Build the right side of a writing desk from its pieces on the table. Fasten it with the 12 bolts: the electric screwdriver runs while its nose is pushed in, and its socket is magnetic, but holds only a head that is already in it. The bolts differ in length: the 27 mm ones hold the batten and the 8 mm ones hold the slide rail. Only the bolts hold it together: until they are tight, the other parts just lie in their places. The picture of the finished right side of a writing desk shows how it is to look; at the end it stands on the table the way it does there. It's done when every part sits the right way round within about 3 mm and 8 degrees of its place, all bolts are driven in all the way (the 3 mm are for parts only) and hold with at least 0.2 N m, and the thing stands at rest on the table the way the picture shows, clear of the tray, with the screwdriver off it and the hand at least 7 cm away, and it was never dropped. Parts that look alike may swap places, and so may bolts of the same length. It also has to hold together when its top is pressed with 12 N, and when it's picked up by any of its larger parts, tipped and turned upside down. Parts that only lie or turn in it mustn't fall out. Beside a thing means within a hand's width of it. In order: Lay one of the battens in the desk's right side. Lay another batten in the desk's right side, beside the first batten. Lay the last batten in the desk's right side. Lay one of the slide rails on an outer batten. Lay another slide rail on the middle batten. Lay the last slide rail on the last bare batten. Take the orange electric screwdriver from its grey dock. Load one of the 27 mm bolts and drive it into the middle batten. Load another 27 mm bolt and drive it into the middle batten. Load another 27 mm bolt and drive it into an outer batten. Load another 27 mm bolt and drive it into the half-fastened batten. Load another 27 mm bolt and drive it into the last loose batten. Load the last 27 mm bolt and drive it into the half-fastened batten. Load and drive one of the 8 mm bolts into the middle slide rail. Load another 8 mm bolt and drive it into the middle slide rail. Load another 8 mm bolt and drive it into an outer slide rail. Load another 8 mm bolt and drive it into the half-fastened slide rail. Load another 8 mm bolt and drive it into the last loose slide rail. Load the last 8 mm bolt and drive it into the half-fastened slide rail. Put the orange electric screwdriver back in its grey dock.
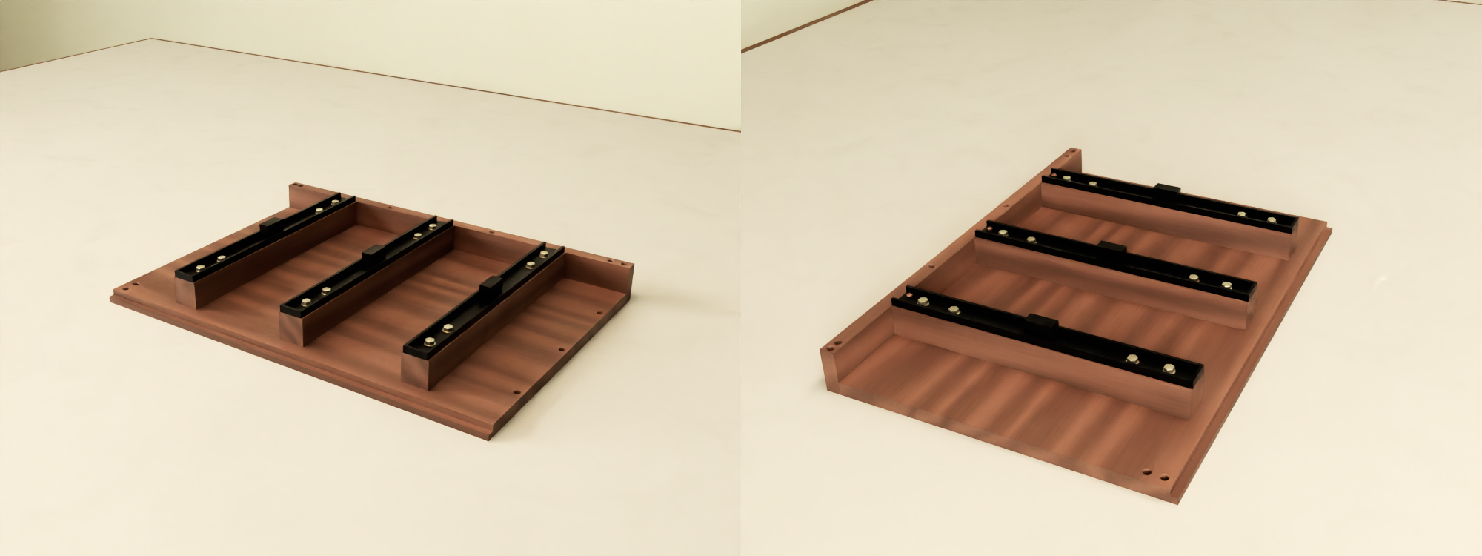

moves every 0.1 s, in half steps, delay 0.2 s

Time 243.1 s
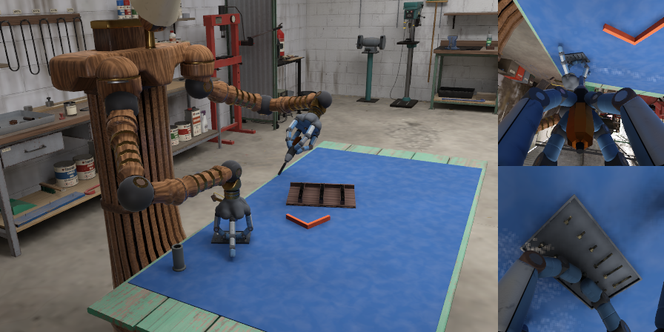C519 R478710648500600500600500498006t500487663i646500657m500512662r356500660e408628573 L544641721448560439573568505025t500521679i522500678m500477679r478500679e517620844

Rt500500501m500502502 Lt497475485
Lt497475485
Rm500503503 Lt497475485i472500482
Lt497475485
Rt500499502 Lt497475485
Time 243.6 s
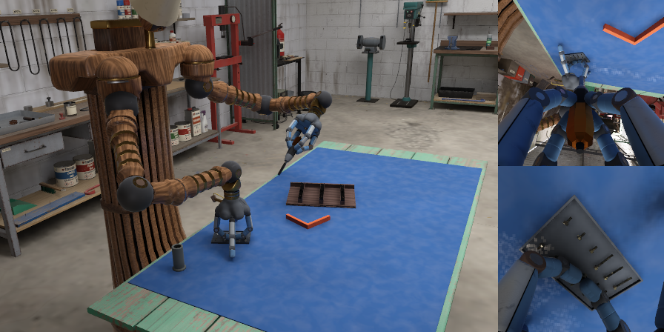C519 R478710648500600500600500498004t500488662i646500657m500511661r356500660e408628573 L544641721448560439573568505025t500521679i522500678m500477679r478500679e517620844

Rm500504503 Lt497475485
Rt500500502m500502503r498500498 Lt497475485
R499504499t500504501m500496501 Lt497475485
Rt500505500 Lt497475485
Rt500504500m500495500 Lt497475485
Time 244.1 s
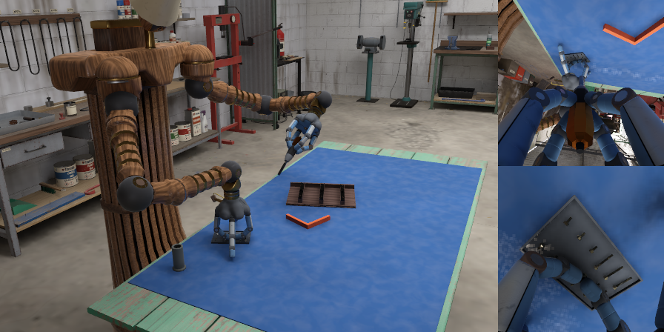C519 R478710648500600500600500498004t500488662i646500657m500512662r356500660e408628573 L544641721448560439573568505024t500521679i522500678m500477679r478500679e517620844

Rt500500499i500500501m500499499 Lt497475485
Rt500502498i497500503m500496497r500500499 Lt497475485
Ri493500506r502500502 Lt497475485
Ri492500506r503500503 Lt497475485
Ri492500506r502500502 Lt497475485
